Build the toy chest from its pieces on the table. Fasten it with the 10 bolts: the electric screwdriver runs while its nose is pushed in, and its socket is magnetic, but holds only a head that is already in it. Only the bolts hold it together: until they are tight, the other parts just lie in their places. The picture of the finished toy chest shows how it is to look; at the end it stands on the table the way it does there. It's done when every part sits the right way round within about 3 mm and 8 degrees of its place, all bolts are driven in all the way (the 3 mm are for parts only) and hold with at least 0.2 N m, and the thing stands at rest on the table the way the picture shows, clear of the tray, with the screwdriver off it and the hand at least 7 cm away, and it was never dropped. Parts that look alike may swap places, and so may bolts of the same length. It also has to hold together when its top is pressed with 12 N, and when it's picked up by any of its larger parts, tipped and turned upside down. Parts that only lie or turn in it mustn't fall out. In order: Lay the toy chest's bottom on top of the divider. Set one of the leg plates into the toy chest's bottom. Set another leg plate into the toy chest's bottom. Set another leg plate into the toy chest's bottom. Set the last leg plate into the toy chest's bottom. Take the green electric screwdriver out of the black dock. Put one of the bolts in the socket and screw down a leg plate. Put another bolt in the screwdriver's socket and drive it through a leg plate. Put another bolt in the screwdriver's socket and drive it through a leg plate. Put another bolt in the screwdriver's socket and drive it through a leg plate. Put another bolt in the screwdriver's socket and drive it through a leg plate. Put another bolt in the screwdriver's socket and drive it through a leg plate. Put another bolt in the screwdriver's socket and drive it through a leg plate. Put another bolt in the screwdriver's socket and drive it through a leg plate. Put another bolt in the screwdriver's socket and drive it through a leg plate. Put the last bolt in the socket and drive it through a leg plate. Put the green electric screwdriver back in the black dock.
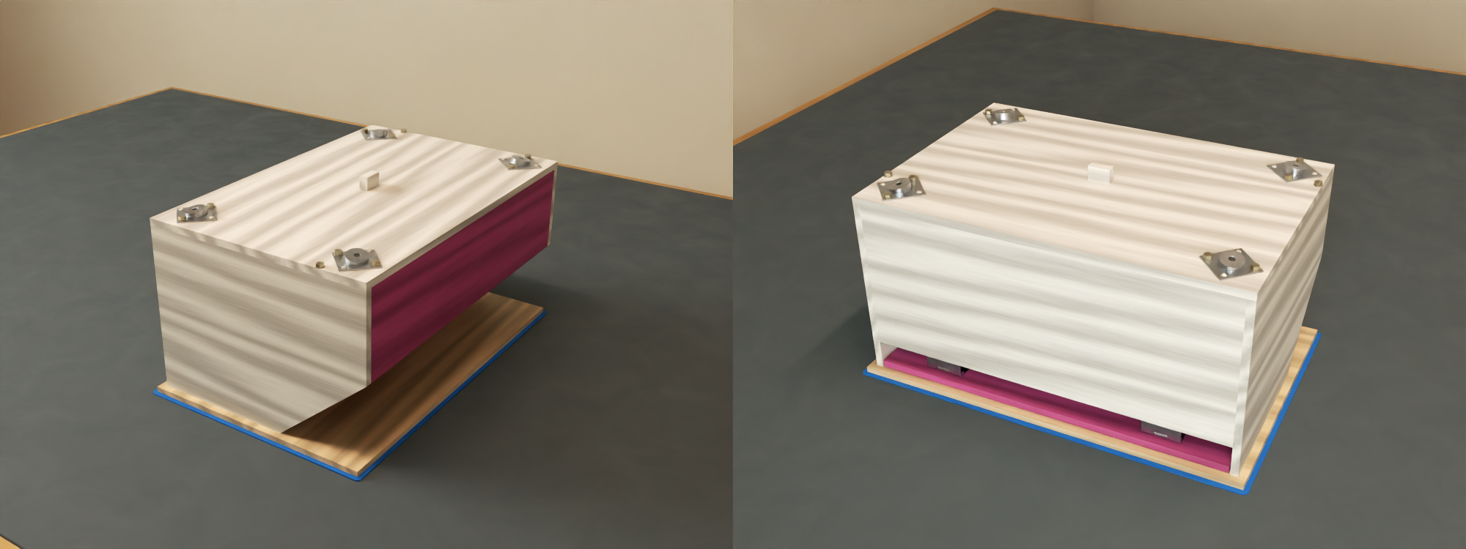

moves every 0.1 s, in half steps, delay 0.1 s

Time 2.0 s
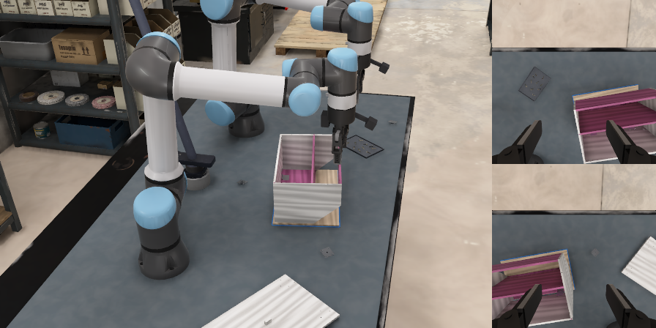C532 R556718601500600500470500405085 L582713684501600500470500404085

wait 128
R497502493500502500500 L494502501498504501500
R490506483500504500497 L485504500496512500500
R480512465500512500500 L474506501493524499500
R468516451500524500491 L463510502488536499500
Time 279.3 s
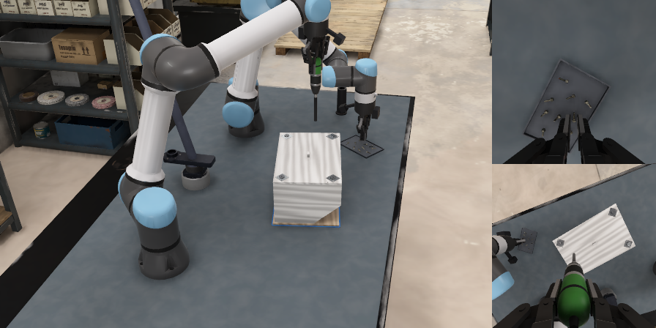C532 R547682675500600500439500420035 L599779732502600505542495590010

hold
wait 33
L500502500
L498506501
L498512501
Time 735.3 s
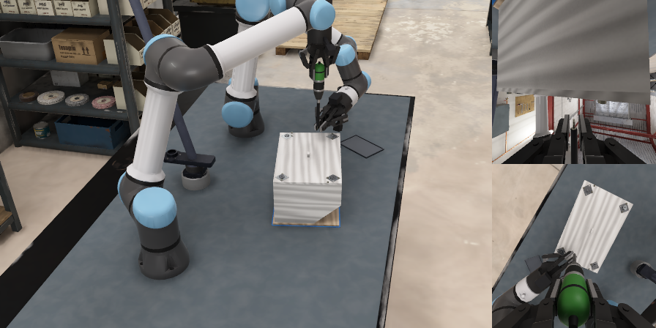C532 R549688678500600500404500471035 L551737680440519422579499439013

R502488499 L508496512493504490504
R500482500 L513494518484508479500
R498480501 L515492524476514467504
R501480502 L517490527466520456500
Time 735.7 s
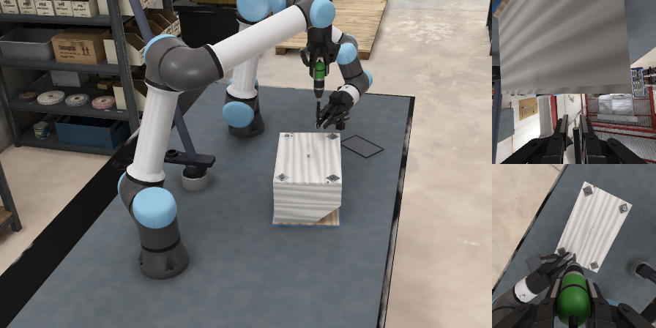C532 R550686678500600500404500471035 L553736683439519423575485436022

R500482500 L515488528459522446505
R493490503500496500500 L513486529454524444500
R485498505500492500500 L513486529454526444505
R469504510500484500500 L513486529452528445500
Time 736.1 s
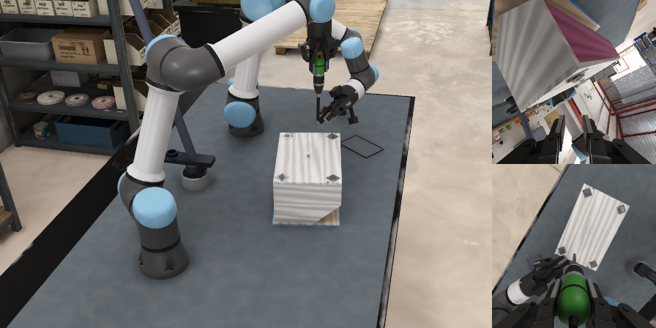C532 R549683678500600500405500469035 L556733690434521428549440437031

R456508514500476500500 L511484528453528447505
R443510520500468500500 L511482528451528448500
R436516523500460500500 L510482526450528448505
R430520526500456500500 L510482526448530449500
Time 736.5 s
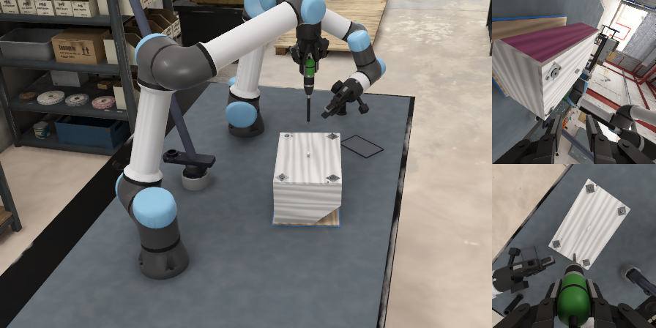C532 R538686682500600500413500451035 L559730696429524434507409460040

R434524524500456500500 L508482527449530451505
R443524520500462500500 L508482527447530452500
R449522515500468500500 L509482529445530453505
R463520511500478500500 L509482529446530455500
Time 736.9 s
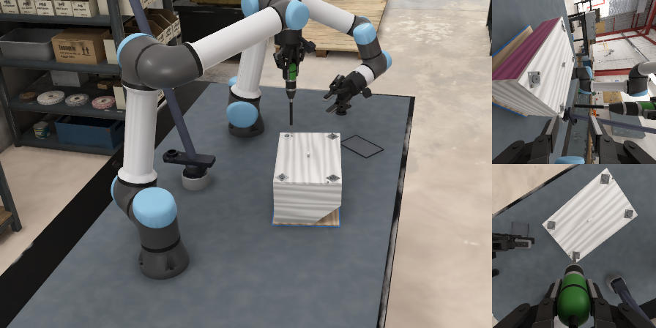C532 R525692687501600499432500427035 L561726702425526440466406501049

R476516509503486501500 L506480528444530455505
R489512505501494502500 L506480528444532455500
R494506501500498500500 L506478528443532458504
L506478528441532459500
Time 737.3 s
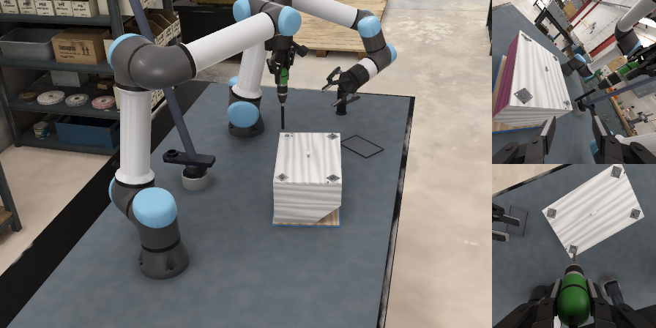C532 R520695688500600500439500421035 L562721708421529446443432547057

R498500501 L506478526442532461505
L506476526446532464500
R500498500 L504474527447530467500
L503476525458524476500
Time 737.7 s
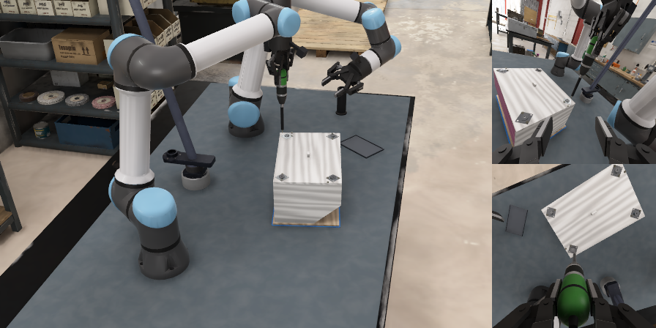C532 R520696688500600500439500421035 L564716714417531453445476580060

L502480523470518483500
L502484519482510489500
L501488513491504495505
L501494506
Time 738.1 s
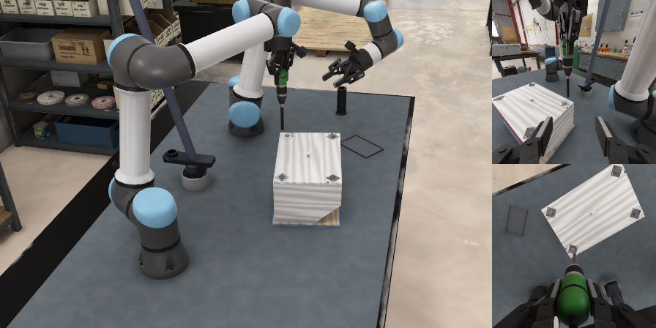C532 R520696688500600500439500421035 L564712719416532456453500588060

L501498502
L500500500500500500497
hold
hold
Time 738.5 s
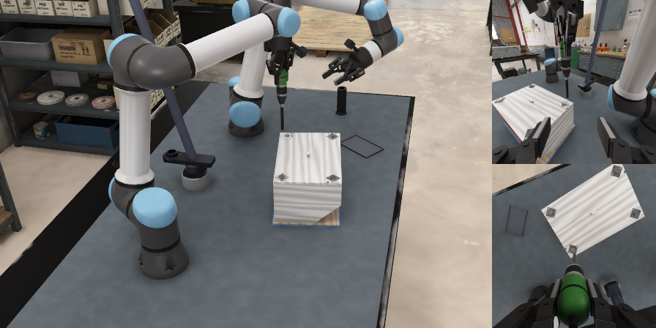C532 R520696688500600500439500421035 L564711719416532456453500588062

hold
hold
hold
hold
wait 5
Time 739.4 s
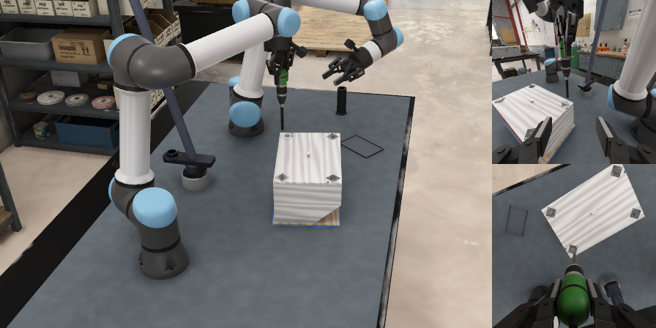C532 R520696688500600500439500421035 L564711719416532456453500588062

hold
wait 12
R500500500
R500504500
R499506498
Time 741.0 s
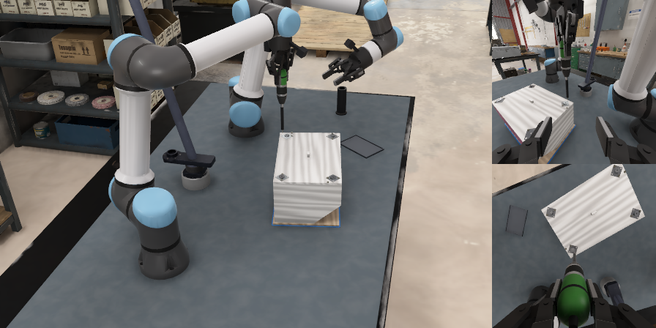C532 R520696688500600500439500421035 L564711719416532456453500588062

R499506498
R499506498
R500506500
R500504500
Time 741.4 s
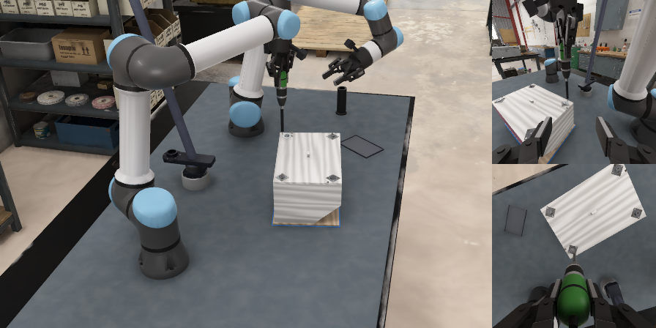C532 R520698688500600500439500421035 L564711719416532456453500588062

R500504500
R500504500
R500498500
hold
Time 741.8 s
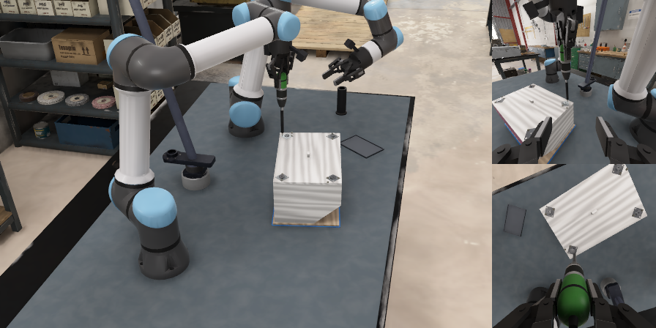C532 R520698688500600500439500421035 L564711719416532456453500588062

hold
hold
hold
hold
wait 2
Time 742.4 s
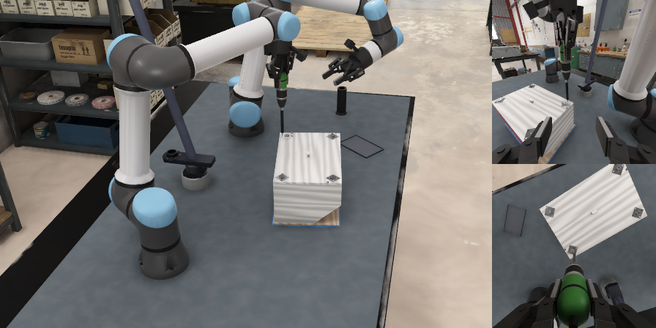C532 R520698688500600500439500421035 L564711719416532456453500588062

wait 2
R498500501
R499500503
hold
R502500499
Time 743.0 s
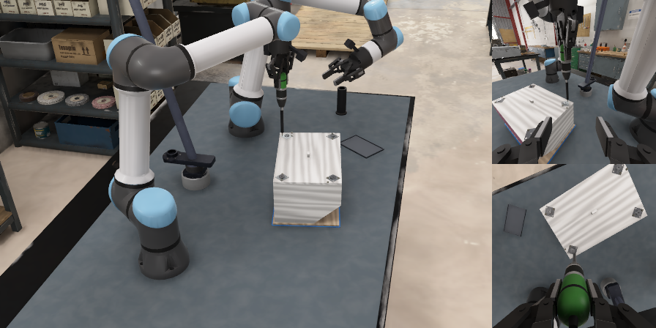C532 R520698688501600500439500421035 L564711719416532456453500588062

hold
hold
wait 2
R497500499
hold
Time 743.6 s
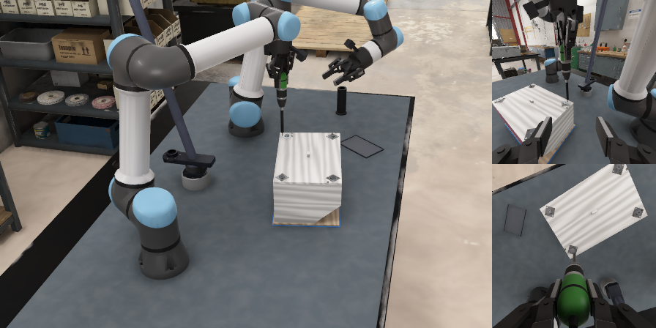C532 R520698688500600500439500421035 L564711719416532456453500588062

R500500500
hold
R501498502
R501498502
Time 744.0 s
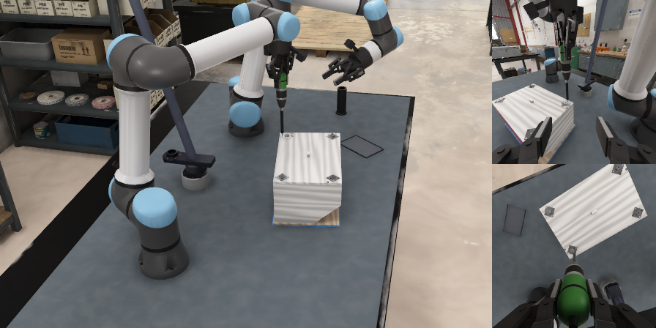C532 R520699688500600500439500421035 L564711719416532456453500588062

hold
R500500500
hold
hold
